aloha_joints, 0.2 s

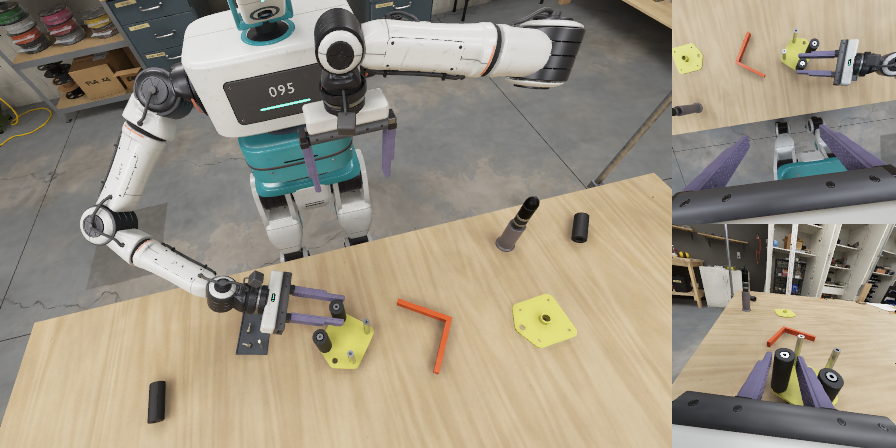R joints 42 44 -75 97 -56 23 -77, 460 8 79, 23 90 -36, 97 -25 -1, 44. L joints 107 32 -74 125 -64 101 -82, 289 96 326, 0 0 -100, 0 -100 0, 128. Torso joints 369. Base. Camera 712 32 799, -56 2 -83, 19 98 -11
[1.864, 0.555, -1.295, 2.180, -1.113, 1.767, -1.436, 1.00, 0.741, 0.769, -1.310, 1.687, -0.979, 0.396, -1.342, 0.34, 0.369, 0.000, 0.000, 0.000]

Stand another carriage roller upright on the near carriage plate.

[1.864, 0.555, -1.295, 2.180, -1.113, 1.767, -1.436, 1.00, 0.737, 0.778, -1.318, 1.707, -0.987, 0.381, -1.335, 0.34, 0.369, 0.000, 0.000, 0.000]
